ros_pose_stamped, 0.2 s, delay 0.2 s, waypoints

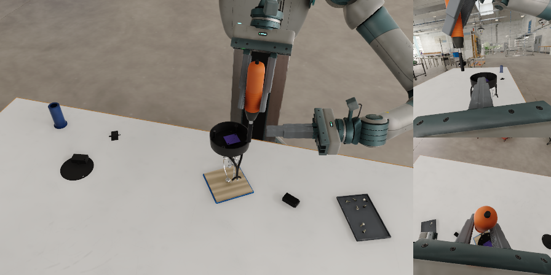R 638 58 1133, 57 0 -82, 0 -100 0, 36. L 550 105 989, 18 -98 -6, -98 -19 7, 0. Base. Camera 1274 125 1626, -71 -19 -68, -26 97 -1
right_pose: {position: {x: 0.6375, y: 0.0582, z: 1.1332}, orientation: {x: 0.955, y: -0.001, z: 0.297, w: 0.002}}
right_gripper: {position: 0.0365}
left_pose: {position: {x: 0.5504, y: 0.1052, z: 0.9894}, orientation: {x: 0.578, y: -0.445, z: 0.509, w: 0.456}}
left_gripper: {position: 0.0000}
base: {forward: 0.0000, left: 0.0000, turn_left: 0.000}

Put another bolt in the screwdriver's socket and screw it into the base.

right_pose: {position: {x: 0.6469, y: 0.0854, z: 1.1312}, orientation: {x: 0.954, y: 0.002, z: 0.299, w: -0.001}}
right_gripper: {position: 0.0265}
left_pose: {position: {x: 0.5570, y: 0.1587, z: 0.9694}, orientation: {x: 0.751, y: -0.294, z: 0.311, w: 0.503}}
base: {forward: 0.0004, left: -0.0002, turn_left: -0.001}
